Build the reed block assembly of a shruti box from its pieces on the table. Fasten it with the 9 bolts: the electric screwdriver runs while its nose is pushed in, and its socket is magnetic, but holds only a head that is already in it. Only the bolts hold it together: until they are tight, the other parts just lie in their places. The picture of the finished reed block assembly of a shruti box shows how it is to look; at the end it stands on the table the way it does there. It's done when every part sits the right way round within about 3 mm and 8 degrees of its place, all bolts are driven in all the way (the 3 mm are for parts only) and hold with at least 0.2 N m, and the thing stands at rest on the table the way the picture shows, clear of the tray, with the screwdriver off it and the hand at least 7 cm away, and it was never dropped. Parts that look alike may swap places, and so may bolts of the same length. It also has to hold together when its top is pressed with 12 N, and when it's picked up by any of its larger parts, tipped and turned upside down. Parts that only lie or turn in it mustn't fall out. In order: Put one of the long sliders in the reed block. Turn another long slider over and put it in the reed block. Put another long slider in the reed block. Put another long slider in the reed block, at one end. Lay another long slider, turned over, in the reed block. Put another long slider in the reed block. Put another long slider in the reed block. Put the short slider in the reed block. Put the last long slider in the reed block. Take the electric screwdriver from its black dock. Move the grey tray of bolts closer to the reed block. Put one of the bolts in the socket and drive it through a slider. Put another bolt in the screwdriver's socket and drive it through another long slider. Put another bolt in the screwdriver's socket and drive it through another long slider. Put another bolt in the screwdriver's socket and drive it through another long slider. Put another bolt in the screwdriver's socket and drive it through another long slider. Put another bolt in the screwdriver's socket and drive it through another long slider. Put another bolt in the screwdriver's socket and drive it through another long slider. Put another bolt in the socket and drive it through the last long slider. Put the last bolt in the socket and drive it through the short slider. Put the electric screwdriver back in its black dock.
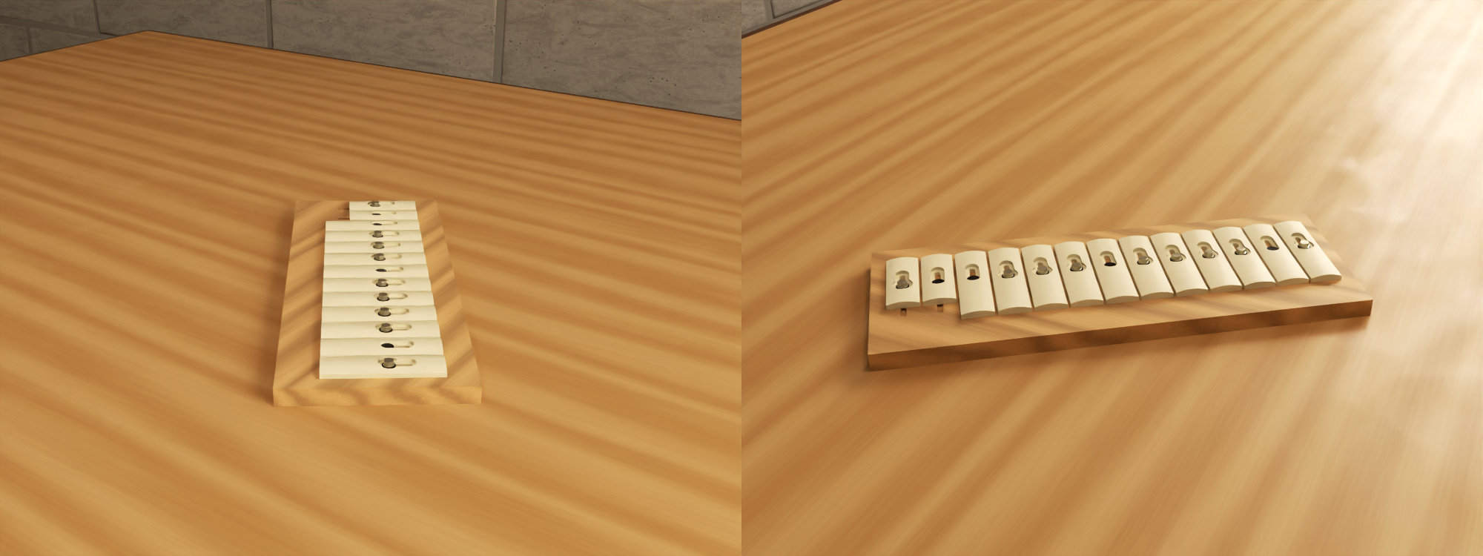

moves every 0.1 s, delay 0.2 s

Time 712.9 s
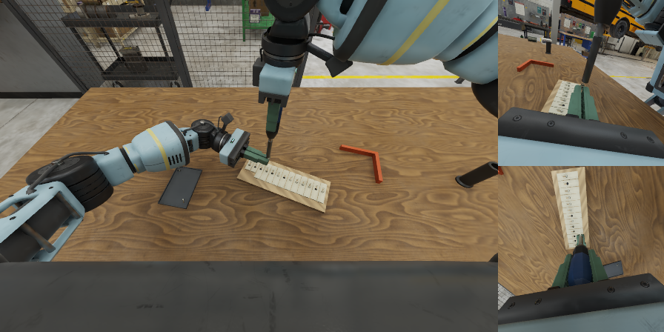C555 R512562319500600500472500404029e584521293 L513596319591509459459500409002e411573287 E500555

R500503500
R500504500 L500499500
R500505500
R500506500 L500498500500500499509
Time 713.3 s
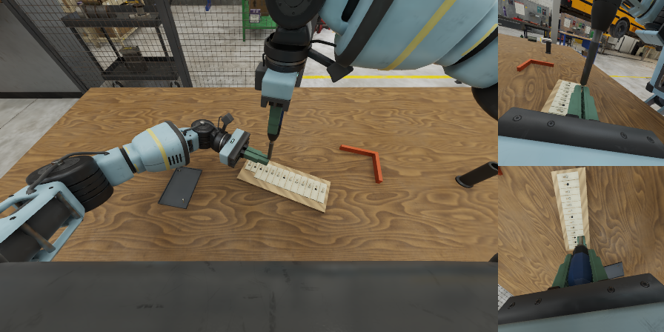C555 R513563319500600500471500404029e585522293 L513596319591509459459500409002e411573287 E500555

R500506499
L500497501
hold
hold
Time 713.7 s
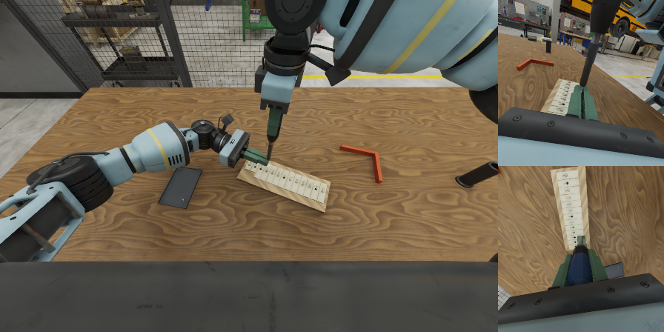C555 R513565319500600500471500404029e585522293 L513597319591509459459500409003e411573287 E500555

hold
R500502500
R501499500
R501498499
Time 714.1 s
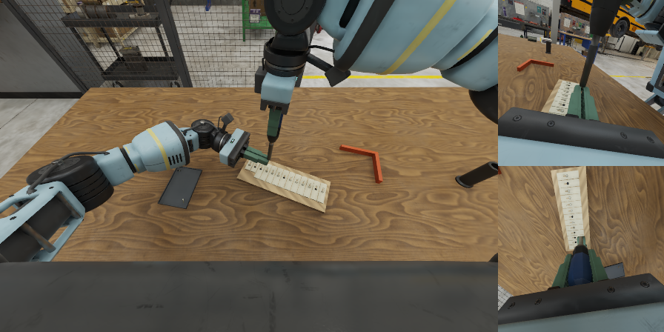C555 R513565319500600501472501404029e585522293 L513596319591509459459500409003e411573287 E500555

hold
hold
hold
hold
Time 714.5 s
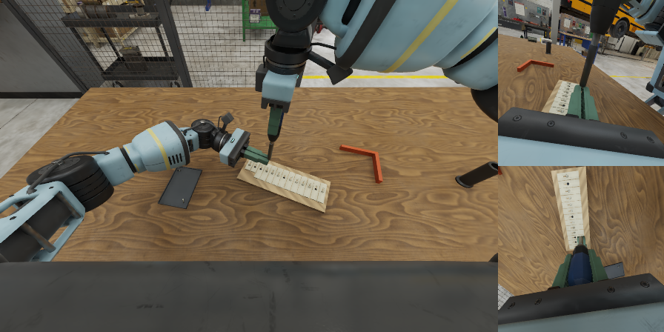C555 R513564319500600501471501404029e585522293 L513596319591509459459500409003e411573287 E500555

hold
hold
hold
R500500500
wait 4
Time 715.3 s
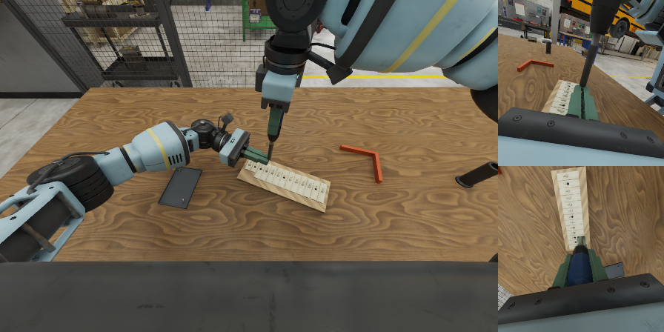C555 R513564319500600501471500404029e585522293 L513596319591509459459500409003e411573287 E500555

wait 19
L500500500500500500515
L500500500500500500509
R500501499
R500500500
hold
R500496500
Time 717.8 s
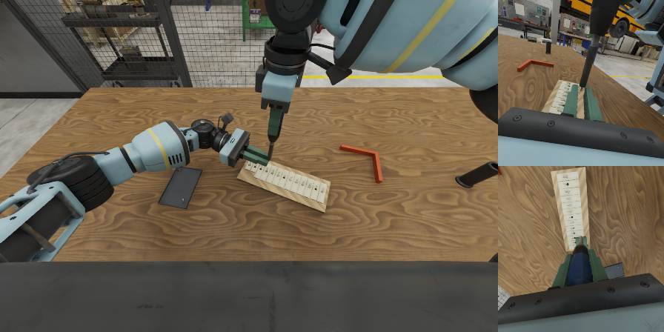C555 R513564319500600500471500404029e585522293 L513596319591509459459500409012e411573287 E500555

L495501502e499496501
R500497500 L485501508
L482506514502500505497
L487516518506500515509
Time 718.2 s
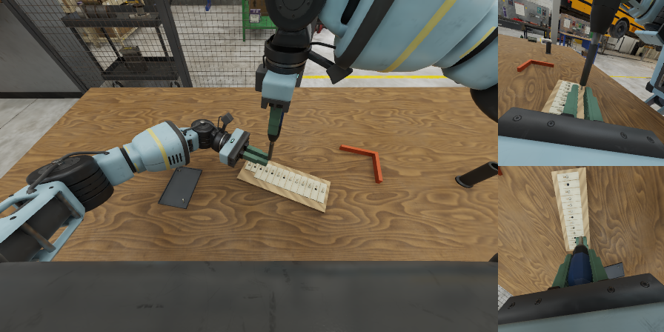C555 R513564319500600500471500404029e585522293 L512596319591509459459500409012e411573287 E500555

R501505501 L495523520510500522497
R503517504 L501528521512500526497
R505529508e505513501 L504530521512500526500
R507535511 L503527519510500523497
